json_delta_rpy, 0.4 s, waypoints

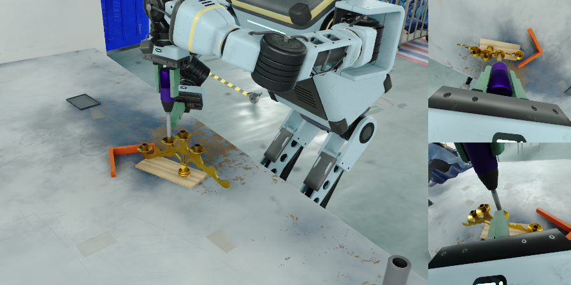R 485 23 896, 69 63 -34, 67 -74 0, 0. L 511 47 1000, 1 0 -100, 34 -94 0, 36. Base. Camera 1000 1012 1442, -48 -73 -48, -84 54 1

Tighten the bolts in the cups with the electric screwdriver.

{"right": {"position": {"x": 0.9, "y": 0.6, "z": 0.0}}, "left": {"position": {"x": 0.1, "y": 0.0, "z": 2.0}, "rotation": {"roll": 0.0, "pitch": 0.2, "yaw": -0.1}, "grip": 0.00}}
